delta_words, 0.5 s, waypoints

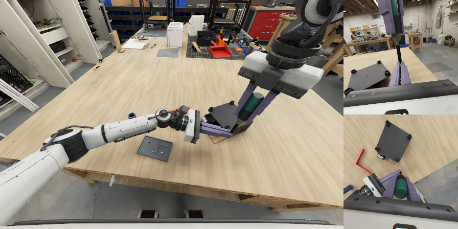R 226 267 238, 0 100 1, 67 1 -74, 30. L 217 381 242, 97 15 -18, -18 0 -98, 3. Base. Head 0 48. Camera 511, 0 74 67, 100 0 0

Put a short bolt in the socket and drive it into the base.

R up 6 tipaway 0 close 30 L right 1 up 4 tipright 1 close 3 B500500500
